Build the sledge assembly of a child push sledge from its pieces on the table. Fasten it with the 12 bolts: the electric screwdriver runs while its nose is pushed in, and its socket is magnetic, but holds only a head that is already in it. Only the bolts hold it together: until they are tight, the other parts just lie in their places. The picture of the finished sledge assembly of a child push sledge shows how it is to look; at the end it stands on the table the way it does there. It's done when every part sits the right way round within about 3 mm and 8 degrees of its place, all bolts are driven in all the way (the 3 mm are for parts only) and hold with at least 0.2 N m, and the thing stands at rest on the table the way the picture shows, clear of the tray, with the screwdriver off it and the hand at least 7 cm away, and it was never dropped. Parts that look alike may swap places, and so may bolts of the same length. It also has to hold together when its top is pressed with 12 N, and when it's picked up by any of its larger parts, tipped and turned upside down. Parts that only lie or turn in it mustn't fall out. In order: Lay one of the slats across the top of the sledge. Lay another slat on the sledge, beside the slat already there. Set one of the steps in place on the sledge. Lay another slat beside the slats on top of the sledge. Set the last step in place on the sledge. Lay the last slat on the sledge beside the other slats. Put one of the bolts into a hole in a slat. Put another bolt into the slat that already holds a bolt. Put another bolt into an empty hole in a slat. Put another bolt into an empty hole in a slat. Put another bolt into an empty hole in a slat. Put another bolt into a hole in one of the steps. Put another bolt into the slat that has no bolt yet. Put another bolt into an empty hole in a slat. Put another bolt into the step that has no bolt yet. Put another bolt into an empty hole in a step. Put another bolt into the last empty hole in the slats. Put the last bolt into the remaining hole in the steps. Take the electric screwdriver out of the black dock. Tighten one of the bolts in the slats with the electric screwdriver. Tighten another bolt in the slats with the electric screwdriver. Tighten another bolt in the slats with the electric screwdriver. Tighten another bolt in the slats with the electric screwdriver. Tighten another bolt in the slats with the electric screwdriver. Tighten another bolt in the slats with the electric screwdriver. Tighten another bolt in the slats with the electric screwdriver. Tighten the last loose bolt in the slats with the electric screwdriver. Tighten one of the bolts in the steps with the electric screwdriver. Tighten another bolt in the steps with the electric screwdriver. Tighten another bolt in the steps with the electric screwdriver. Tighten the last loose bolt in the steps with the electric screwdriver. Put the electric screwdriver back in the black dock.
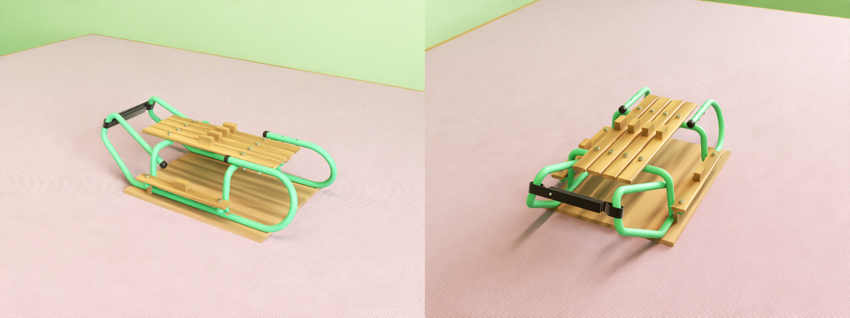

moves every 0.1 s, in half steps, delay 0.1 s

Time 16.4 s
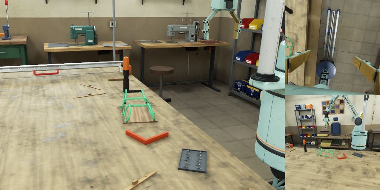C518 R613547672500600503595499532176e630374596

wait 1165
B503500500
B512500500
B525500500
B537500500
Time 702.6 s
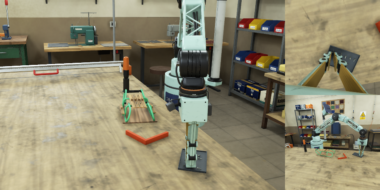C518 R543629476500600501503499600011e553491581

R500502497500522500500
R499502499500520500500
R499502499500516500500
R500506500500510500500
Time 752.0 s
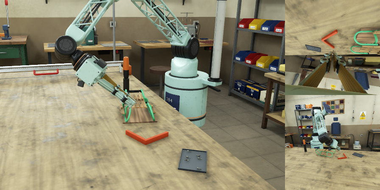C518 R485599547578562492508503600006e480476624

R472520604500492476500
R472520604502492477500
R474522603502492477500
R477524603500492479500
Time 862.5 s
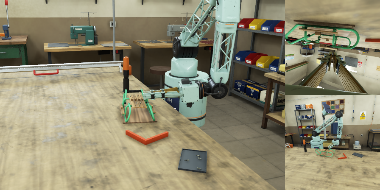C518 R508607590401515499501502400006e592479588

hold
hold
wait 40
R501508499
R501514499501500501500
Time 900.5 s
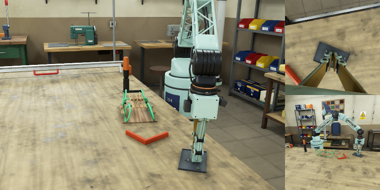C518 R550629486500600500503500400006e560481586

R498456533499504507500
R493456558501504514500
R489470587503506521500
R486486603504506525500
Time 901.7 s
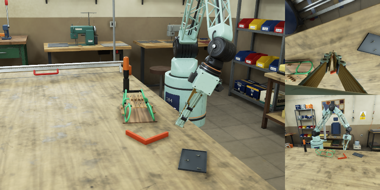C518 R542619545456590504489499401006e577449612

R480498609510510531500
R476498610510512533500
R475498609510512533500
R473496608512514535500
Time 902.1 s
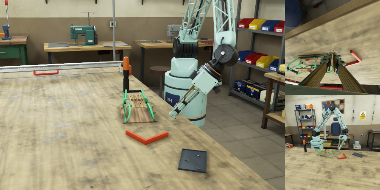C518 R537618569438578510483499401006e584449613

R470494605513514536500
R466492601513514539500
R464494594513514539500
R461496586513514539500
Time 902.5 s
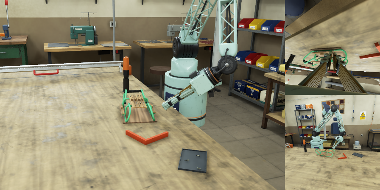C518 R530616591422559520475500403006e591456607

R459496584515514537500
R461494583515514537500
R462496579515514537500
R464496570515512535500
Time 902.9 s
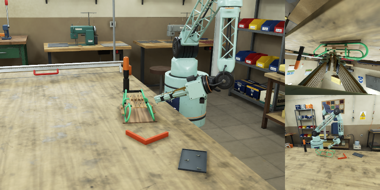C518 R522615608412536532467501406006e594471595

R472502558513510528500
R481506545510508522500
R487512529506506514500
R492514515505504507500
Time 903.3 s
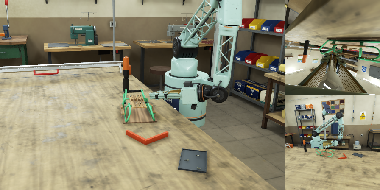C518 R517616618409519538462502408006e594485585

R497510506
hold
hold
hold
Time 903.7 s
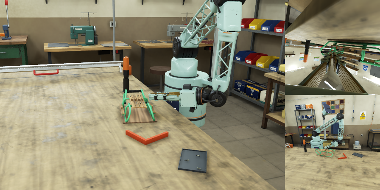C518 R517618619410518539461502408006e593488583

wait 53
R500502500
R499510499499500501500
R499514499
R497514500
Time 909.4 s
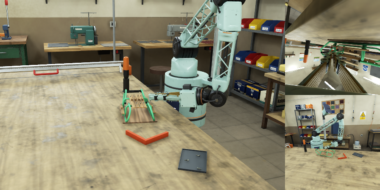C518 R517619619410518539461501408006e593490582

R499510501
hold
R501500499500500500500
hold
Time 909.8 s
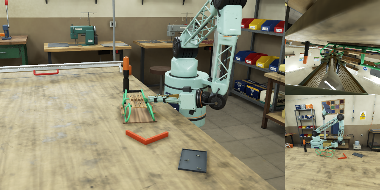C518 R516621619409517539461501408006e594491582

hold
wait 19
R500502500
R500504500499500501500
R500506500
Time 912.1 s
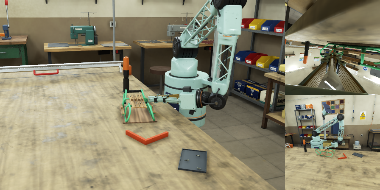C518 R516621619410517539461501408006e594491581

R500506500497500500500
hold
R500502500
R500504500
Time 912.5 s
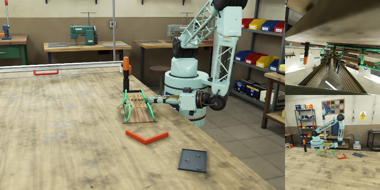C518 R516622619409517539461500408006e594492581

hold
R500504500503500500500
R500504500504500498500
R500504500504500498500
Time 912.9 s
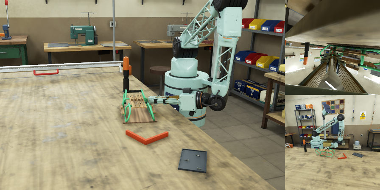C518 R516623619409517539461501408006e594494580

R500504500
R500504500
R500504500
R500504500
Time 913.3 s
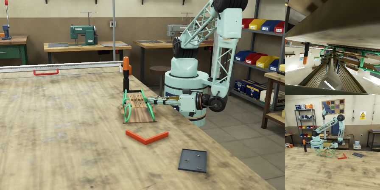C518 R516623619410517539461502408006e594494580

R500502500500500500500
hold
R500500500
hold
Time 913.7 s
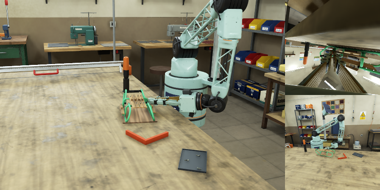C518 R516624619409517539461502408006e594495580

hold
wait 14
R500500500500500500514
R500500500500500500505
hold
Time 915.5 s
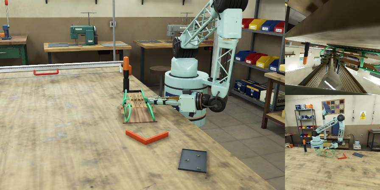C518 R516624619410517539461502408006e594495580

hold
hold
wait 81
R500496500
R500488500
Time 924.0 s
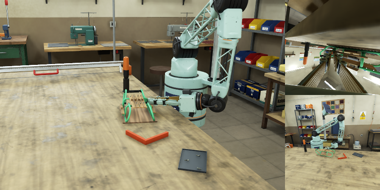C518 R516623619410517539461502408011e594494580

R503478497
R507472490498500496500
R514474467495500488500
R521478441492500479500
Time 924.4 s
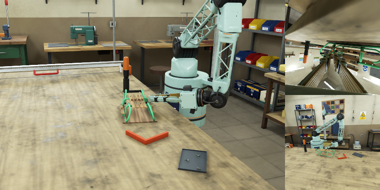C518 R518618615410521539461502408011e593485585

R528490423487500472500
R532502416486500468500
R533510409484500467500
R532510405484500467500
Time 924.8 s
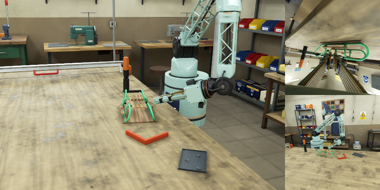C518 R525617597418544537460502408011e590469595

R531506402484498467500
R531504399484498467500
R528506396484498467500
R525508394484498467500
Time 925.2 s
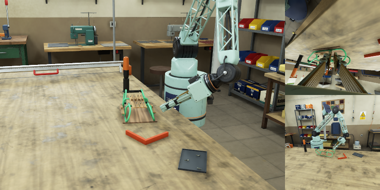C518 R532619576431565532460503408011e585461601

R524506395484496470500
R521504395484496473500
R520506397484498473500
R519508398486498474500
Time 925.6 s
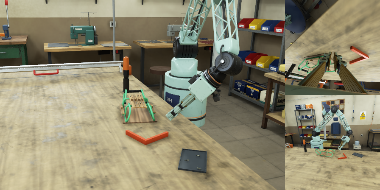C518 R537619553446580525461503408011e579459602

R516508399486498474500
R514506394486498474500
R513504393486498477500
R511508395486498477500
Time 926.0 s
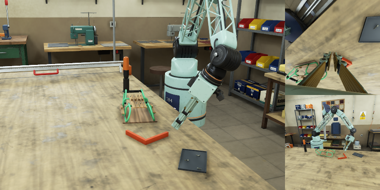C518 R540620531461590519461503408011e573463599

R510510396486498477500
R507508396485498478500
R507508396486498480500
R510508396487500478500
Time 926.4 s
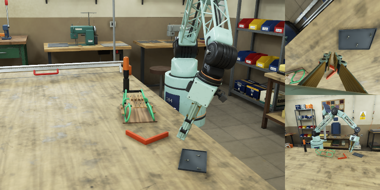C518 R542621508475596513462502408011e568471592

R511508395486500477500
R511508392485498478500
R513510399486498480500
R509512409488500481500
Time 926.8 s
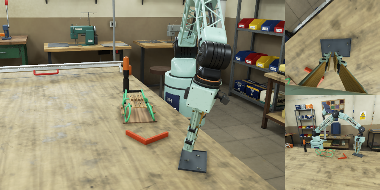C518 R545622486490599507462502408011e562484584

R507512426489500485500
R507514444489500488500
R505518467491500492500
R501518484
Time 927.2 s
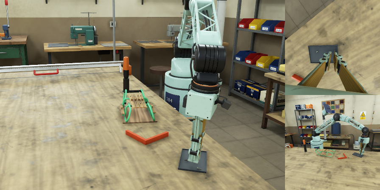C518 R546624474498600503462502408011e559492579

R500514494
hold
hold
R500500500499500499500
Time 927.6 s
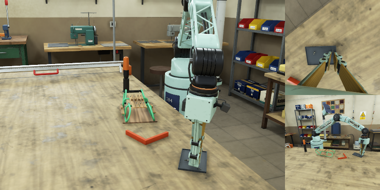C518 R546626473499600501462501408011e558494579

hold
hold
hold
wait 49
R500504500
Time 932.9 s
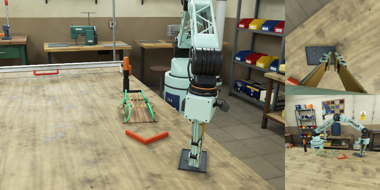C518 R546626473500600501462500408011e558493579

R501508501
R501512501
R500510500
R499508501
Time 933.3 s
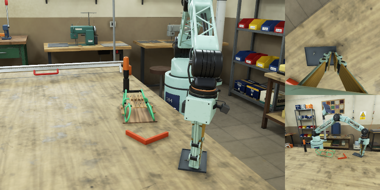C518 R546628473500600501462500408011e558494579

hold
R500500503
R503500505
R503500508
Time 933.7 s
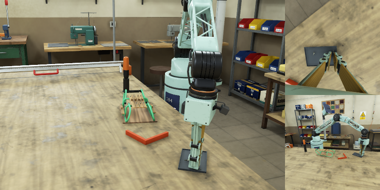C518 R547629474500600501462500408011e558493579

R502500507
R500500506
R502500504
R502500504
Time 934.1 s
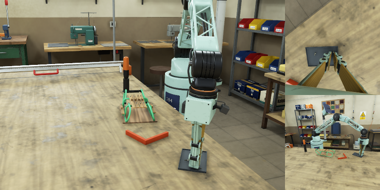C518 R547629475500600500462500408011e558492580

hold
R499500499
R500500494
R498500496
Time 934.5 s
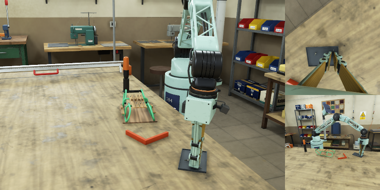C518 R547629475500600500462500408011e558492579

hold
R500500500
hold
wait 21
R500502500499496499500
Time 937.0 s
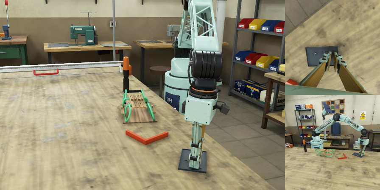C518 R547629475500600501462500408011e558493579

R500506500499494499500
R499508501
R500508500500500500489
hold
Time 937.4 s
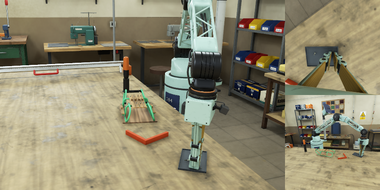C518 R547630475500600500464500407011e558493579

hold
hold
hold
hold
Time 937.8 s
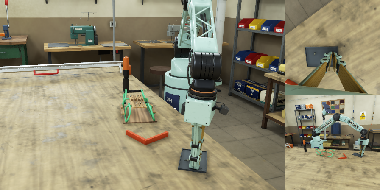C518 R547630475500600500464500407006e558493579

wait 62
R501500501
R500488503
R499472510502500504500
R496458531505498512500
R493456556510498522500
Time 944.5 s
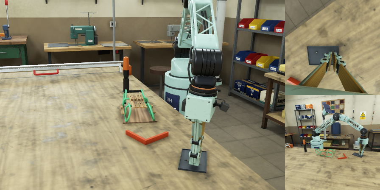C518 R546625478497600501465500406006e560488582

R493470577513498530500
R491488588518498537500
R489496593518500540500
R489496593519500541500
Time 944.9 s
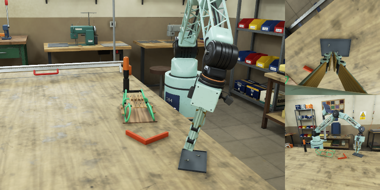C518 R545621493477597507466499406006e566479587

R488494588519498541500
R489496587519498541500
R488496588518500540500
R488496591518500540500
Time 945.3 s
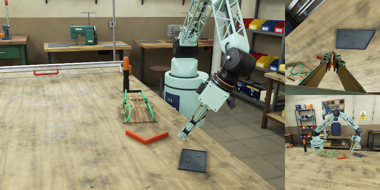C518 R542620515449584517468499405006e580474591

R488494594518500540500
R490494595516498539500
R487496598516498539500
R486496600515498540500
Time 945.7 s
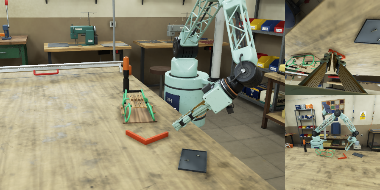C518 R539619536428566522471500404006e590474591

R484496601515496540500
R484492604513494539500
R477492606512492538500
R472490606510490533500
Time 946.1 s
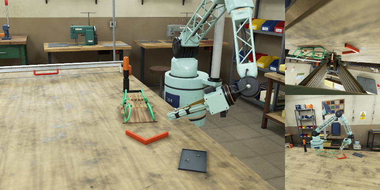C518 R535617558411542520478499402006e599478591

R465492602507486528500
R462494600506484524500
R458494594504484520500
R462494587501486517500
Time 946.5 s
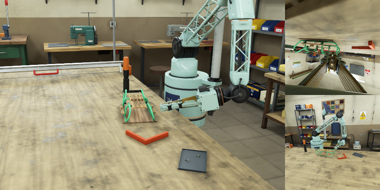C518 R526616580403525507493499400006e604481590

R468498571499488513500
R476506554500490508500
R485512535502496507500
R492512517
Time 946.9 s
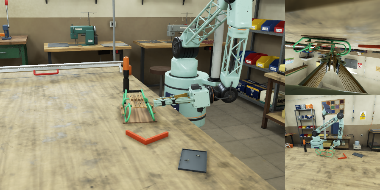C518 R521617592402519497503499400006e606486587

R499508504
hold
hold
hold
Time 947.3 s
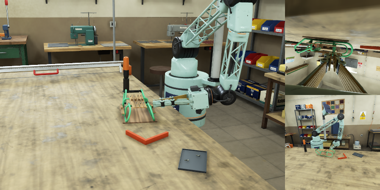C518 R521618592402518498502499400006e606488586

hold
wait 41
R500504500
R500510500
R500514500501500501500
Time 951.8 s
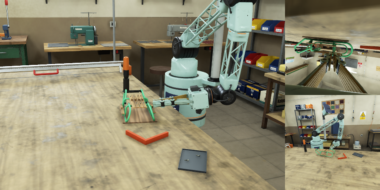C518 R521618592402518498502499400006e606489585

R500512500
R500508500
hold
hold
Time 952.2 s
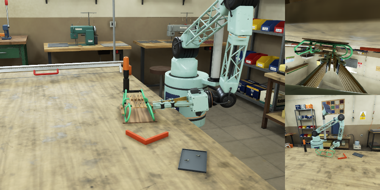C518 R521620592401517498502500400006e607492584

hold
hold
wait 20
R500502500500500497500
R500504500501500496500
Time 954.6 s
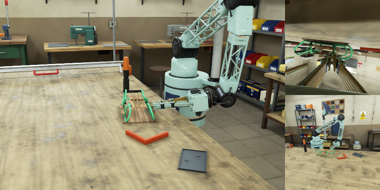C518 R521621592402518498502500400006e606491584

R500504500501500496500
hold
R500502500
R500504500
